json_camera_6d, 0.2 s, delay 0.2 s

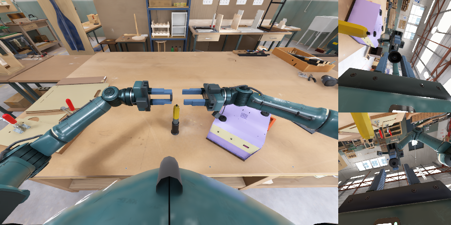R 64 -60 425, -100 1 0, 1 72 -69, 51. L -1 -59 426, 100 0 1, 1 -69 -72, 34. Base. Head 0 46. Camera 556, 0 -69 -72
{"right": {"position": [0.064, -0.060, 0.425], "rotation": [0.002, 0.694, 0.720, 0.008, 0.720, -0.694], "gripper": 0.051}, "left": {"position": [-0.001, -0.059, 0.426], "rotation": [-0.005, -0.721, 0.693, 0.006, -0.693, -0.721], "gripper": 0.034}, "base": [0.000, 0.000, 0.000], "head": [0.001, 0.803]}

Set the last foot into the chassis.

{"right": {"position": [0.026, -0.059, 0.426], "rotation": [0.003, 0.694, 0.720, 0.008, 0.720, -0.694], "gripper": 0.058}, "left": {"position": [-0.002, -0.059, 0.426], "rotation": [-0.005, -0.721, 0.693, 0.006, -0.693, -0.721], "gripper": 0.030}, "base": [0.000, 0.000, 0.000], "head": [0.002, 0.801]}
